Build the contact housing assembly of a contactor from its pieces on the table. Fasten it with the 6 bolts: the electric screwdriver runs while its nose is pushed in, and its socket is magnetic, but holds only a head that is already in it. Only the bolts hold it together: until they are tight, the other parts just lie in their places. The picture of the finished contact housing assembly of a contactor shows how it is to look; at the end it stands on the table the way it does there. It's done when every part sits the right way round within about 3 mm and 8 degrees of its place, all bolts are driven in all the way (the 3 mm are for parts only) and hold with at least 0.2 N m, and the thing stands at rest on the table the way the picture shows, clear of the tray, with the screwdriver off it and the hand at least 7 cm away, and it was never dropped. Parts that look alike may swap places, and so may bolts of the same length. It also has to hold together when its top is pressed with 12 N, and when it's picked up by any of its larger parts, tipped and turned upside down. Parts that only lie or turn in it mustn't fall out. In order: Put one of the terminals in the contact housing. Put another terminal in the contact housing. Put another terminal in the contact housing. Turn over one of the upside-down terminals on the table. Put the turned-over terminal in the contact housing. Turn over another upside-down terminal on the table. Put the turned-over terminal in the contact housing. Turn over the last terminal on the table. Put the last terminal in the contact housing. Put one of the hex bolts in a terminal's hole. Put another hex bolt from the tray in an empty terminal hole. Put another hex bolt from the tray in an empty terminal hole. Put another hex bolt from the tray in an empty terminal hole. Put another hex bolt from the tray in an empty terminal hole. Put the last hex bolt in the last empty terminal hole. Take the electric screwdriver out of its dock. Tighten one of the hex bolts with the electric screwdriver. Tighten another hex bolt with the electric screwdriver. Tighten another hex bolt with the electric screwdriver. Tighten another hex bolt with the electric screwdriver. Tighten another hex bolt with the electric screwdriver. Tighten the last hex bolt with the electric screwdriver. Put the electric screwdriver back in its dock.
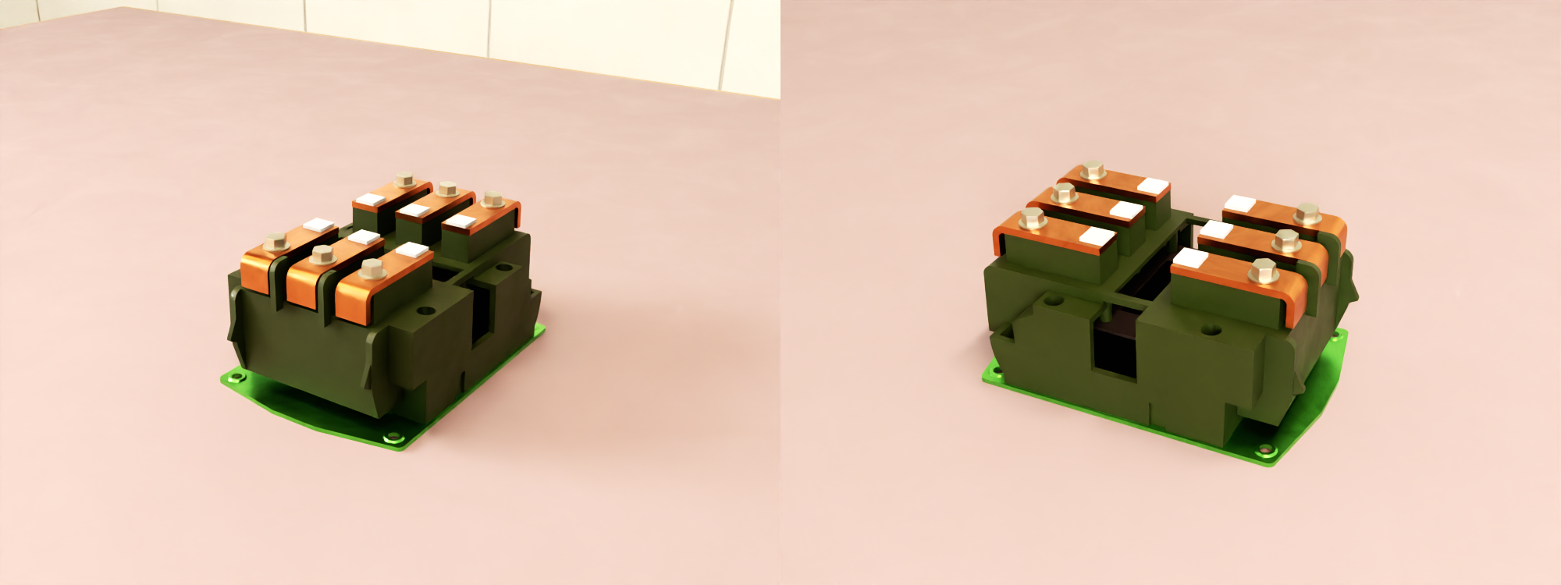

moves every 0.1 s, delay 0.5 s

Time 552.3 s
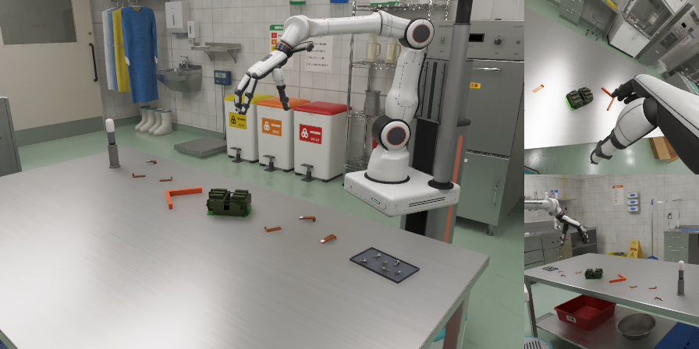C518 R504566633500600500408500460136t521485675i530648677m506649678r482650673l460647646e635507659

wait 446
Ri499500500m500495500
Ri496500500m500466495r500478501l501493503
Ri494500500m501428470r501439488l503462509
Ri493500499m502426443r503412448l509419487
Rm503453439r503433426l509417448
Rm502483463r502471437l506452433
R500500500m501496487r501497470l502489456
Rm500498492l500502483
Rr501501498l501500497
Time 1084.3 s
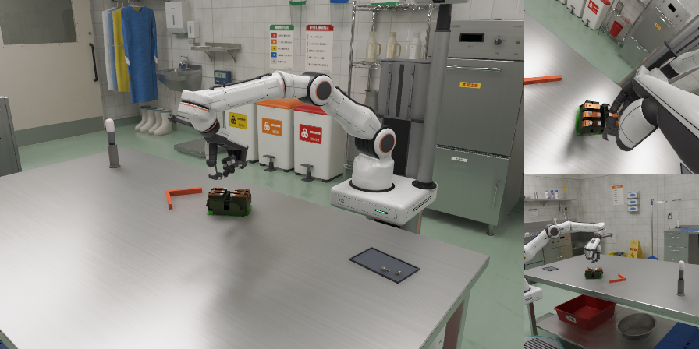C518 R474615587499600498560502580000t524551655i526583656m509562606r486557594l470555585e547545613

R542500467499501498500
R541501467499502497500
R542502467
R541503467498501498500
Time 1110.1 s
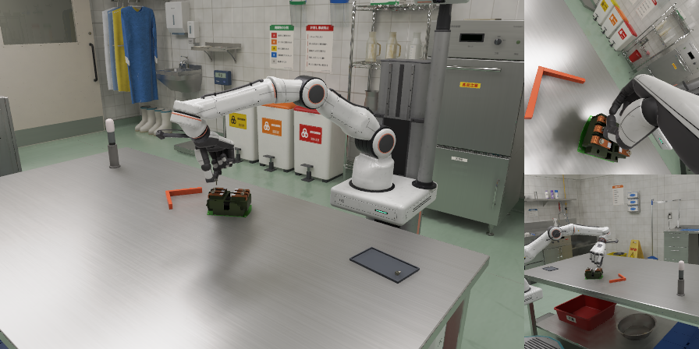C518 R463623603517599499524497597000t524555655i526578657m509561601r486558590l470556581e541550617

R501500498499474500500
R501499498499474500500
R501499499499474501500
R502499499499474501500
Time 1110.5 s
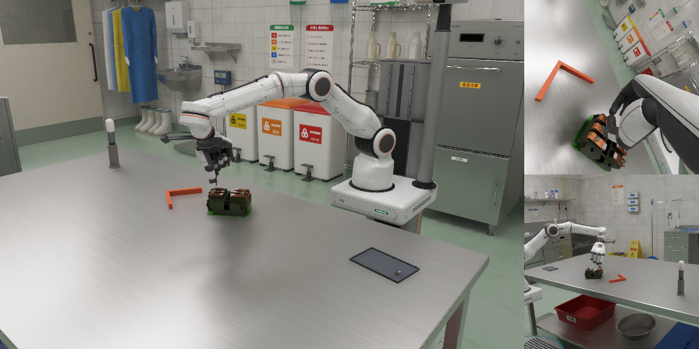C518 R463623603520598503493498600000t524555655i526578657m509561601r486558590l470556581e548542618

R502499499500475501500
R502499499500474501500
R502499499499474501500
R502499499499474501500
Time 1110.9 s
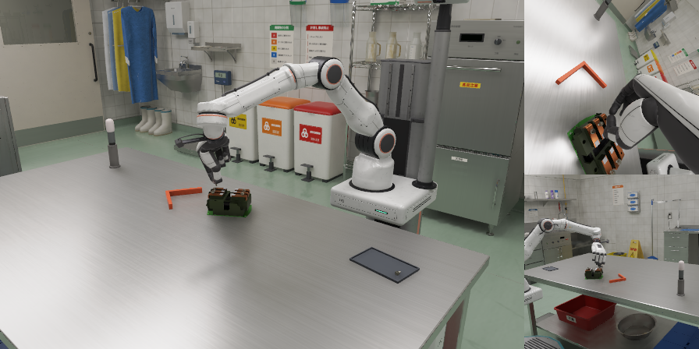C518 R463624602519598509456500590000t524555655i526578657m509561601r486558590l470556581e557532621

R502499500499475501500
R503500500499475501500
R503500500499476501500
R502499500499478501500
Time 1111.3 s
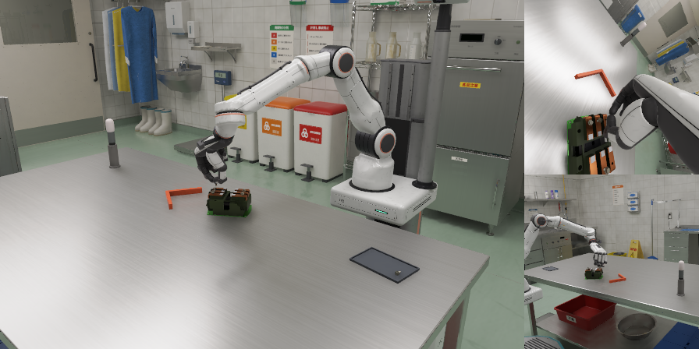C518 R463624602515598515428500570000t524555655i526578657m509561601r486558590l470556581e564526625

R501499501499482501500
R501499501499488501500
hold
hold
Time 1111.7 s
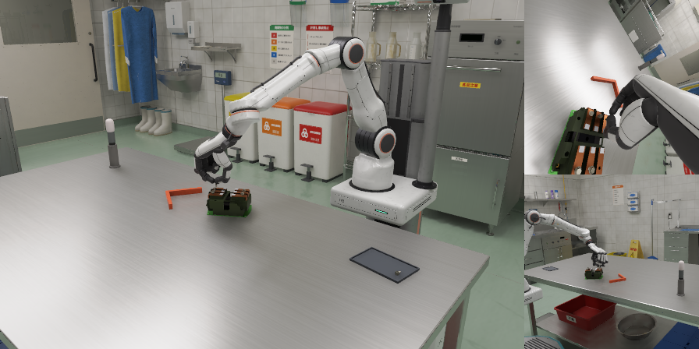C518 R463624602508598519407501537000t524555655i526578657m509561601r486558590l470556581e572520631

hold
hold
hold
hold
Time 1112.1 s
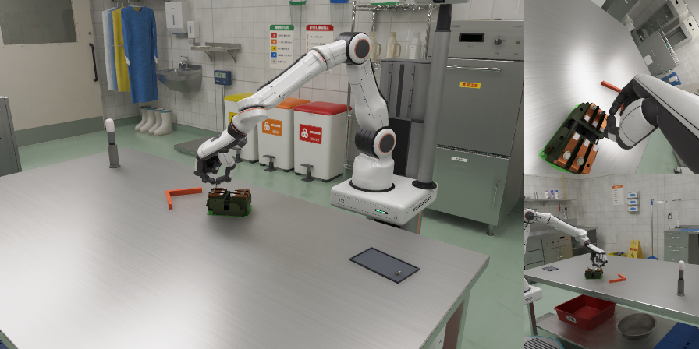C518 R463624602502598520401500510000t524555655i526578657m509561601r486558590l470556581e578517635

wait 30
R501500501
R502501501
R502501501
hold
hold
hold
hold
